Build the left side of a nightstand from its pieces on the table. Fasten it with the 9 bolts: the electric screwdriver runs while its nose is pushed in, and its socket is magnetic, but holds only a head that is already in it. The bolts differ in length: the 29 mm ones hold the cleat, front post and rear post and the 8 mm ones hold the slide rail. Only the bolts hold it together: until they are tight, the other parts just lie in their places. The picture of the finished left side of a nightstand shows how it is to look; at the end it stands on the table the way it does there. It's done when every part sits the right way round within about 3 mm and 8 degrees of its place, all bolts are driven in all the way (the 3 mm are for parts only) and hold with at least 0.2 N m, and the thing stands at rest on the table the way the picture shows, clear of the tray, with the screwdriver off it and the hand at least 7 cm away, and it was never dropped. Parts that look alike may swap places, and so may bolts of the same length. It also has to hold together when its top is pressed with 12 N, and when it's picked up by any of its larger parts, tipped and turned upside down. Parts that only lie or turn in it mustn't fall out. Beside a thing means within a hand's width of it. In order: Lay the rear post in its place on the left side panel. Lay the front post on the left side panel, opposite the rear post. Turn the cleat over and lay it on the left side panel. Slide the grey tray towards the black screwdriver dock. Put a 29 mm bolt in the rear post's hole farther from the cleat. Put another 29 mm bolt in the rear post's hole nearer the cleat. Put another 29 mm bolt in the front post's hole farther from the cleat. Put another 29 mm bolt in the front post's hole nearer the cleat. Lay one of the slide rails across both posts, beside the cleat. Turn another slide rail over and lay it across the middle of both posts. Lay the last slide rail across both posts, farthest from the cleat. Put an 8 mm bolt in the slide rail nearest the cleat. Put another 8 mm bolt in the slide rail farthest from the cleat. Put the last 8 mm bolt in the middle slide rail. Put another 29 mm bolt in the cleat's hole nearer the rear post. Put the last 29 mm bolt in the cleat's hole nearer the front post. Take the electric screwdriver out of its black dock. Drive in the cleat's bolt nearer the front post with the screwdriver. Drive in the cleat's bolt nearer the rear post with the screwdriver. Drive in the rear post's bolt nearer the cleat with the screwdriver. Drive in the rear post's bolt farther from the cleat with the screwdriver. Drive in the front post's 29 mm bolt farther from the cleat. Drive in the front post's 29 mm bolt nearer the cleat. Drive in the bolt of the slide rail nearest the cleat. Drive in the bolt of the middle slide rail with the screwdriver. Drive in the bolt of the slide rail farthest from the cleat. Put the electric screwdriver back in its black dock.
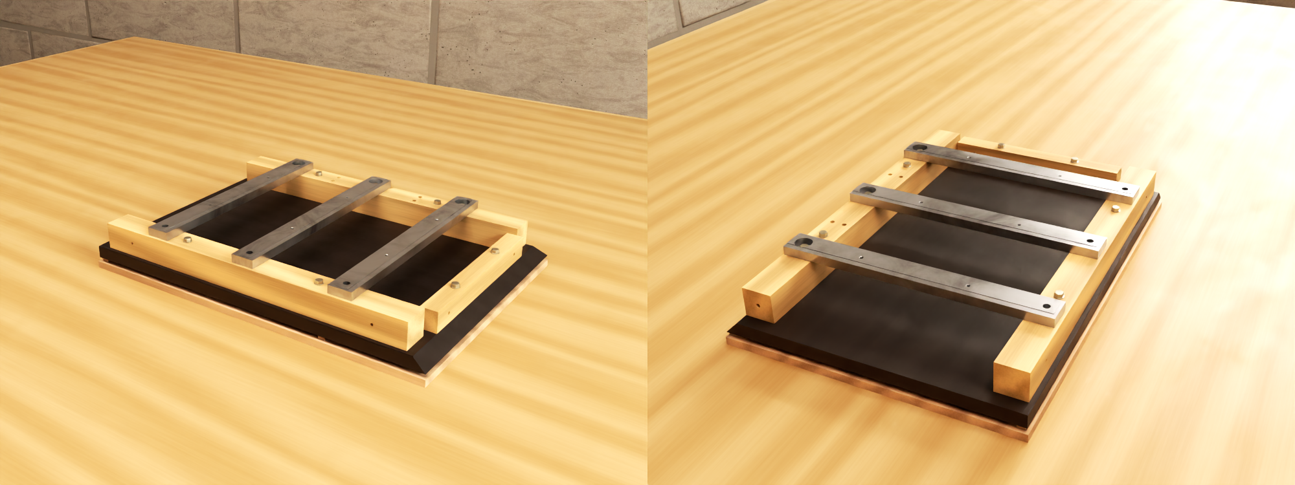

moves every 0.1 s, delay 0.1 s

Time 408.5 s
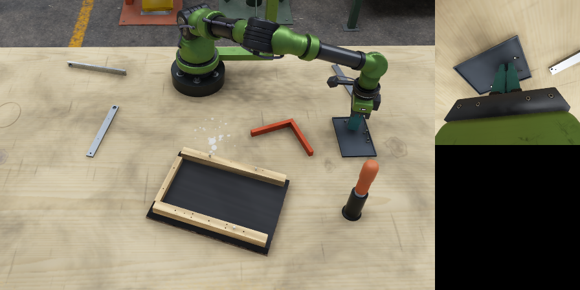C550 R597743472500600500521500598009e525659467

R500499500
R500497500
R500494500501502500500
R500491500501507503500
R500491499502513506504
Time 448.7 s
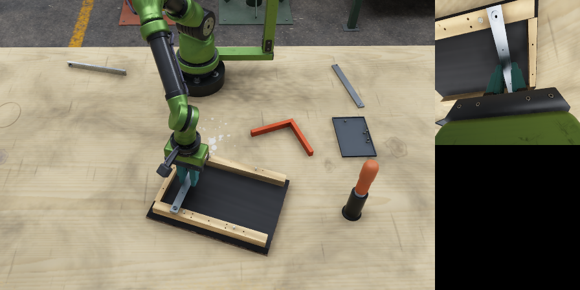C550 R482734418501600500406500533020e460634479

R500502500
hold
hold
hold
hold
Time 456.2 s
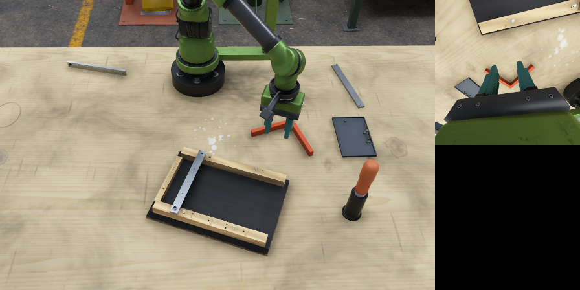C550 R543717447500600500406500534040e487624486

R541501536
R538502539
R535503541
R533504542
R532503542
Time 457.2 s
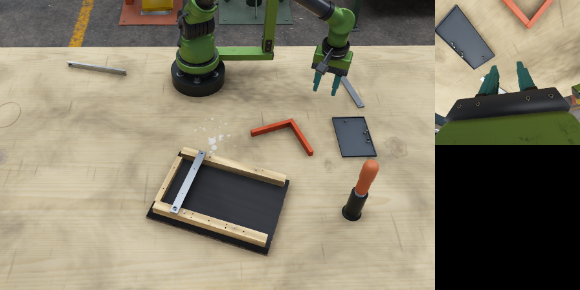C550 R577722491500600500406500534040e511627491

R513516548
R513516546
R513513541
R511510534
R507506523
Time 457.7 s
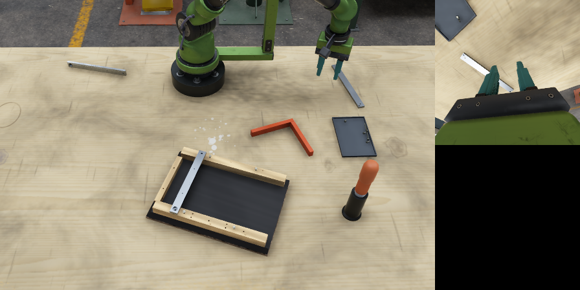C550 R584729515500600500406500535040e523631495

R503504513
hold
hold
hold
hold
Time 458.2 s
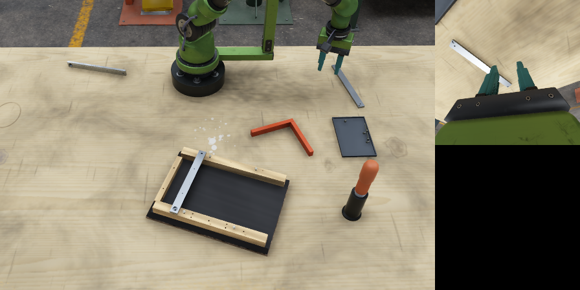C550 R585731520500600500406500535040e524631496

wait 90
R503501497500498500500
R507503492500495500497
R513506484500489500507
R520508475500483500504
R527510469500479500500
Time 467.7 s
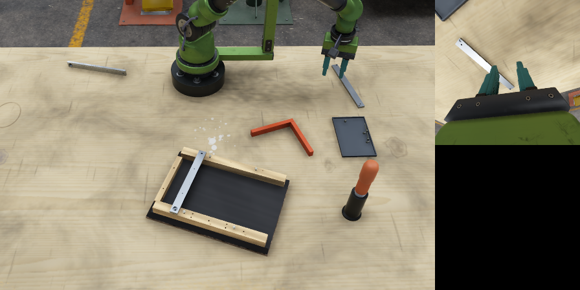C550 R589733515500600500403500524037e526634494

R531512465500478500504
R531513466500477500500
R529513469500478500490
R523511476500482499500
R516507484500487499500
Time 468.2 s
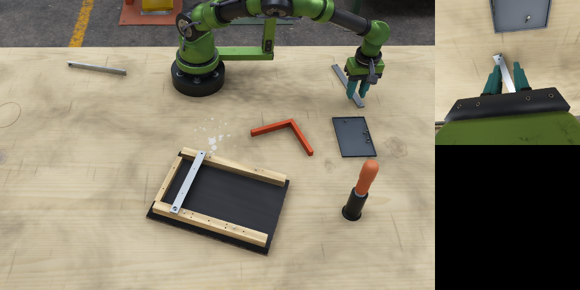C550 R606739498499600501402500481027e536649485

R510503491499493499503
R504501496499497500500
hold
hold
hold
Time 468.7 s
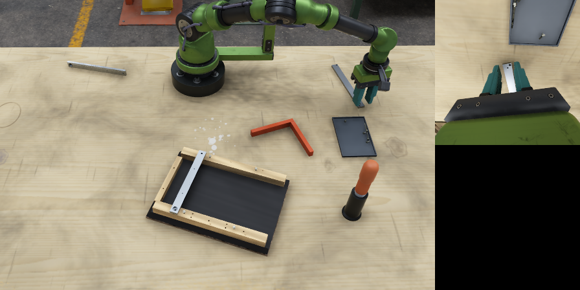C550 R608740495500600500403500475030e538652485

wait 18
R500502500
R500507501
R499511501
R499512502
R500509501
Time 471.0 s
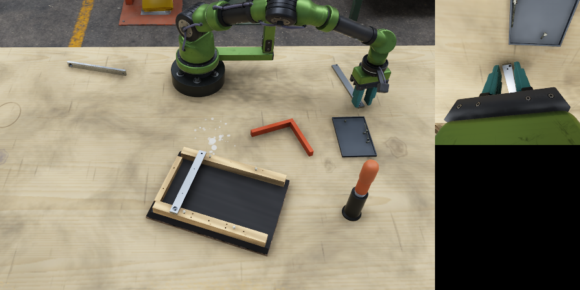C550 R608743495500600500403500475030e539653485

R500504501
hold
R500500500
R500500500500500500470
hold
hold
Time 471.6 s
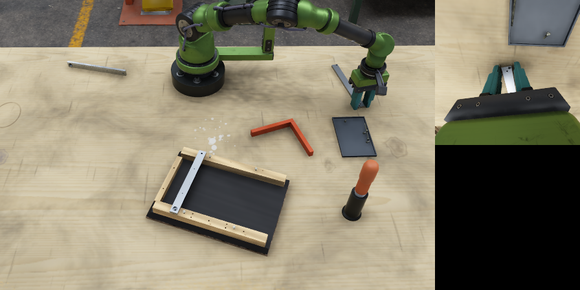C550 R608745496500600500403500475025e539654485

hold
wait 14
R500498500
R498495500
R494490499499502499500
R487484497497505499500
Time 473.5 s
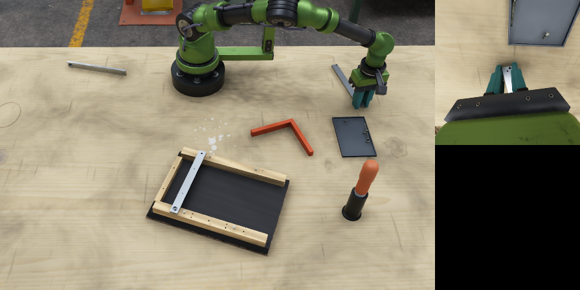C550 R607744496500600499403500475020e539653485

R478477496494509499500
R468473495492513499500
R461470494490515499500
R456469491489516500500e467463518
R454468490488517501500
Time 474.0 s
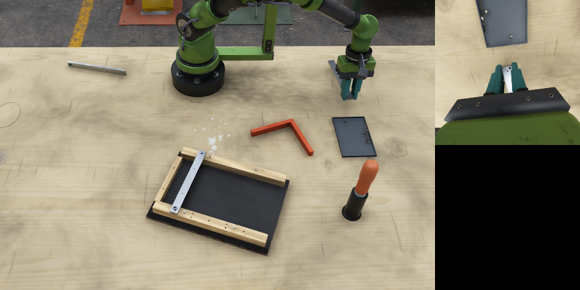C550 R592731493502599484400501495020e523633492

R453469490488517502500
R452470490488517503500
R451471491488517503500
R451472492488518504500
R452473491487518505500
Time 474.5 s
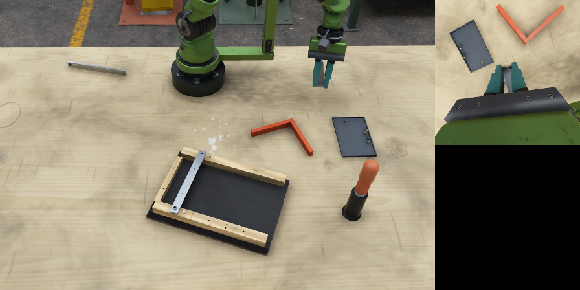C550 R566715487491592463403501526020e506618508

R452475489487519506500
R450477488487519507500
R448478488488520508500
R445480488488520509500
R444480488489521510500
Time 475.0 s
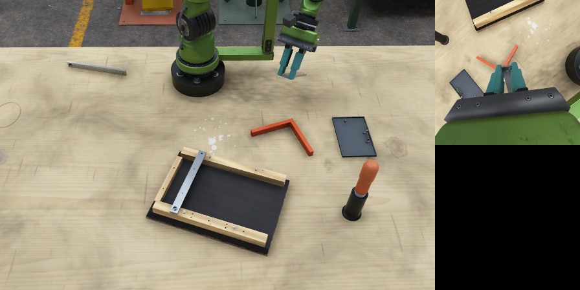C550 R543704482468581450416500554020e497615518

R444480490489521511500
R445480491490520511500
R444481490491520512500
R444484490492520513500
R444487490492520514500
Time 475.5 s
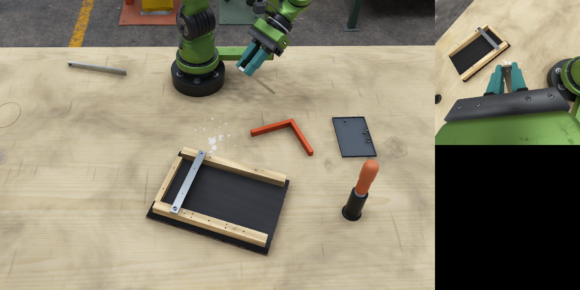C550 R513694476436561453441500581020e490613525

R444489490493520514500
R444490489495521514500
R444491489496520515500
R446492490497520516500
R447493490498520516500
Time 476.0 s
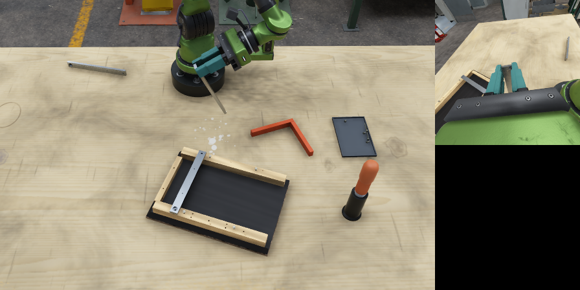C550 R480688470408534479478500597020e491614517

R447494490499520515500
R448498490500519515500
R449503492501519515500
R449507492502518514500
R448509492503518514500
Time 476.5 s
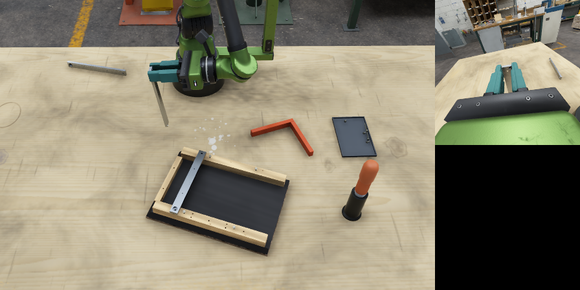C550 R455686466401510510510500599020e491618500

R449510493504518513500
R449512493504517513500e483531451
R450513492505517513500
R452512491507517512500
R455510491507516511500
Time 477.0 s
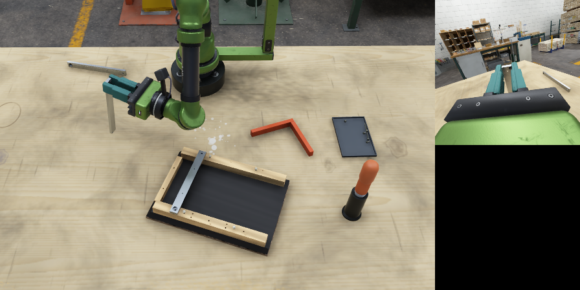C550 R428692462410485542542501591020e485632475

R459510492506515510500
R468508494505512508500
R479506496504507505500
R490504496503504502500
R501503494
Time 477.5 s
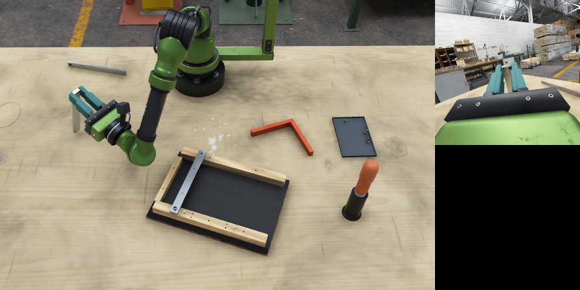C550 R409697458427467560563501578020e478652459

R510503490501500501500e505507496
R517506485
R522508482500500500500
R526509480499500498500
R526510479495500495500
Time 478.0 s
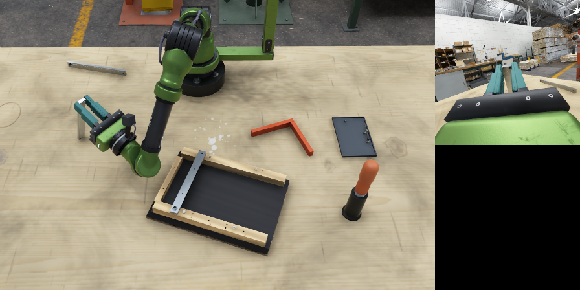C550 R417700452427466560564500577019e485657456

R527512480490500488500
R526514481485500483500
R524517482482500479500
R521519483481500477500e481479512
R520519483480500476500
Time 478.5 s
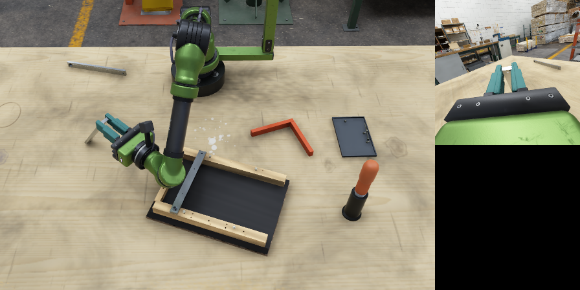C550 R431708441423500564564500577020e483651459

R519519483480500476500
R518519483480500476500
R517522484480500477500
R517524486480500477500
R515525487481500476500
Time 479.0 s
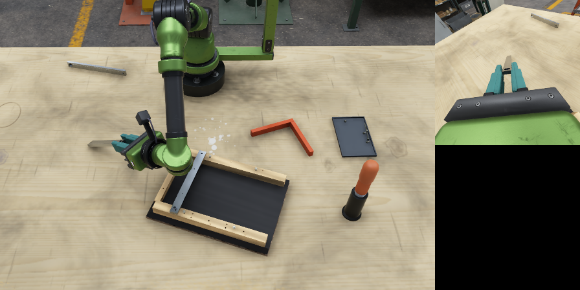C550 R440719433434553554564501577020e471643466

R514526487481500476500e467491517
R512527488481500477500
R510528491481500477500
R509528493481500477500
R508527494481500477500
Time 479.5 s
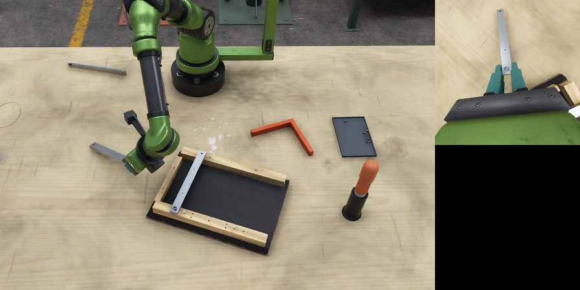C550 R447733427465589529564500577019e455639476

R508524495483500479500
R507521496485500481500
R506517496488500485500
R503512497491500489500
R502507498495500494500
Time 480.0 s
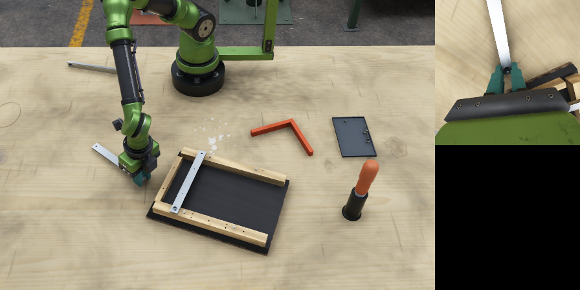C550 R451744424496600503564500577019e441641485

R501503499498500497500
hold
R500500500
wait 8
R500501500499500500514
R500501500499500500513
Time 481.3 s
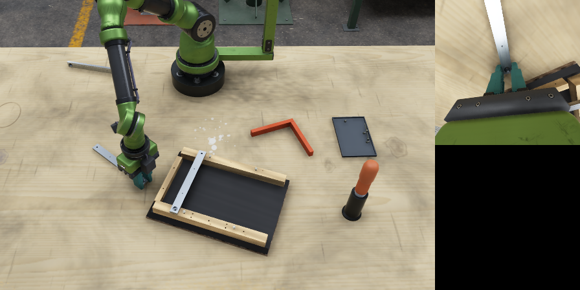C550 R451745424500600501564500577020e440641486

hold
hold
R500499500
R500495500e497500503
R499490501500501500500
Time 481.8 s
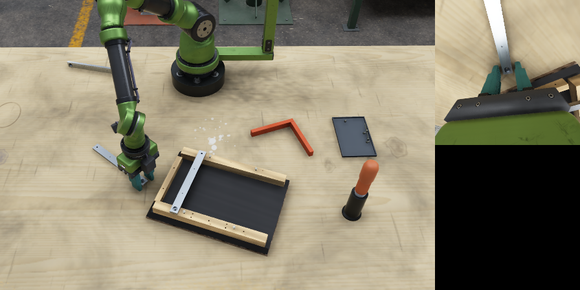C550 R451745424500600500564500577033e440641486

R499486506500505500500e507488509
R499482514500510500505e516478513
R499480525500519500500e525470519
R498481534501527500507e533466523
R497485539501530500500e537468524
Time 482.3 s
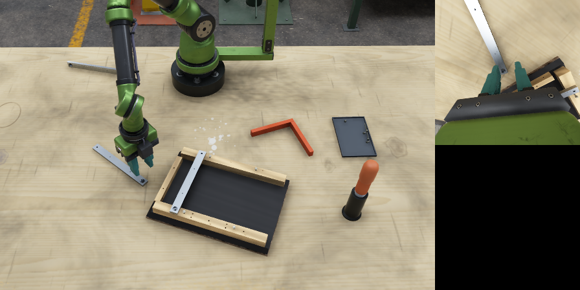C550 R450736432500600500578500562033e446633492

R498488537500529500500e535474522
R498492528500522500500
R498495518500513499500
R499498509500506499500
hold
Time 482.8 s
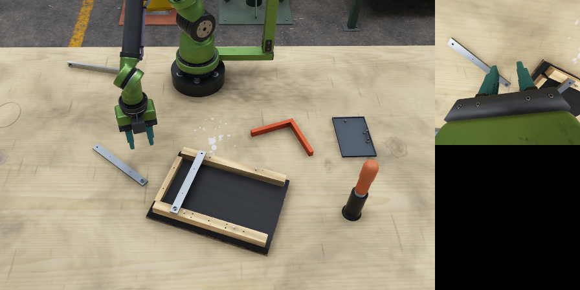C550 R449731447500600500596500526040e460621503

hold
hold
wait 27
R497501499500498500500
R493504497500493500500e500502494
R487508494500486500503
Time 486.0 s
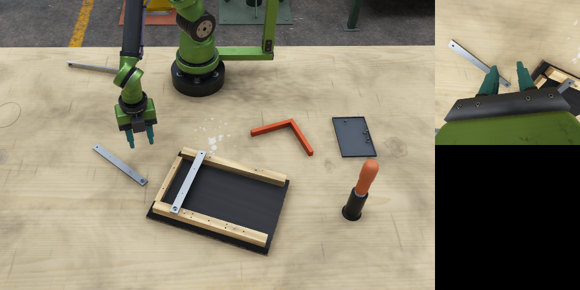C550 R449731447500600500596500528040e460621503

R480512490500477500500
R474515488500472500497
R473516486500470500500e480516484
R477514488500474501496
R484510491500482501500
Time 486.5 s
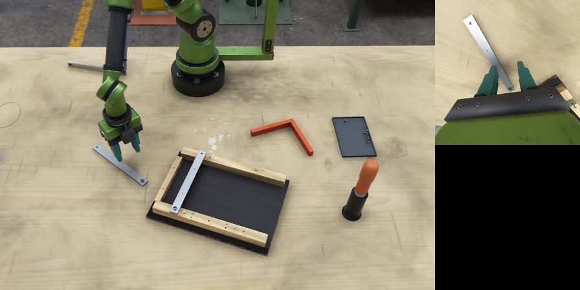C550 R437739441501600500574499568043e450628495

R491505494500490500500
R497502497
hold
hold
hold
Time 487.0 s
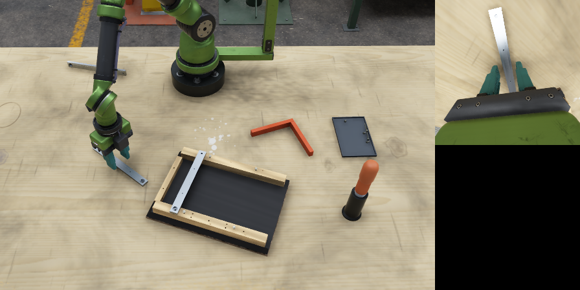C550 R433741439500600500564499577036e448630494

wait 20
R500502500
R499506501
R499510501
R500511500
R500508500
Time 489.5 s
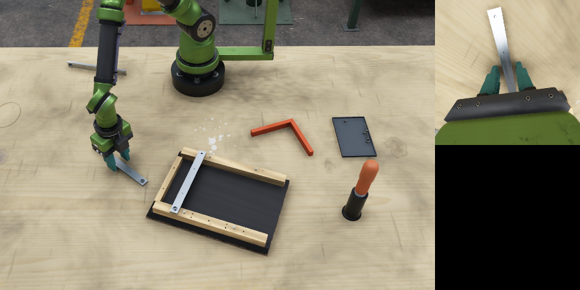C550 R433744439500600500564499577036e447631493

R500504500
hold
R500500500
R500500500500499500464
hold
hold
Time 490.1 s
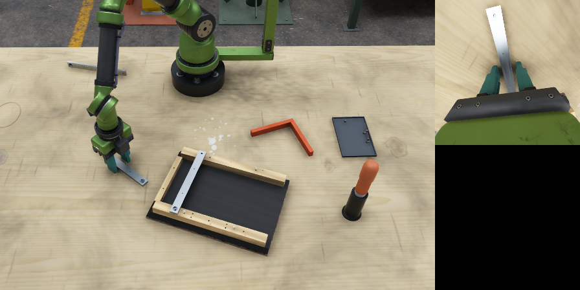C550 R433745439500600500564500577036e446632492

hold
hold
hold
hold
hold
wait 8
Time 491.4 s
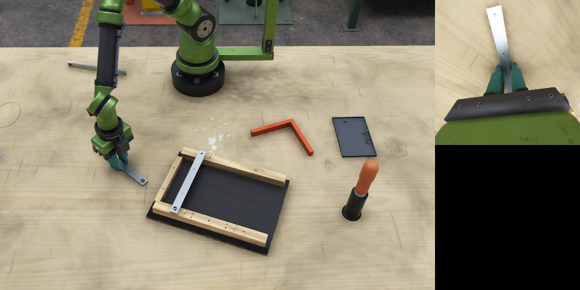C550 R433745439500600500564500577020e446632492

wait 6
R500499500
R500497500
R500492500
R500484500500501500500
R502476499500502500500
R509471496500505500500
R516468493500509500500
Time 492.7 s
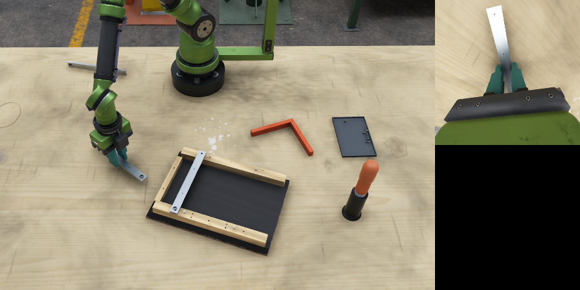C550 R434739439500600500565500576020e449629495

R523466490500513500500
R529466487500516500500
R535469485500519500500
R539475483500522500500
R543482481500523500500
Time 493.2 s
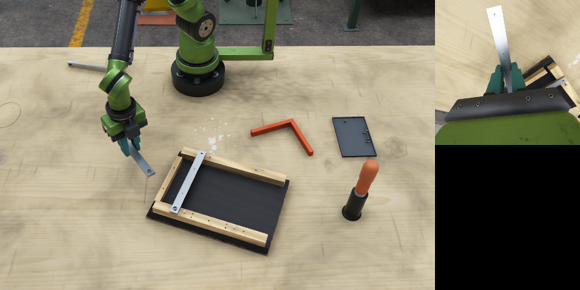C550 R447722433500600500582500557020e460623498

R546488479500524500500
R548495477500525499500
R548501477500525499500
R547505479500524500500
R546507480499523500500
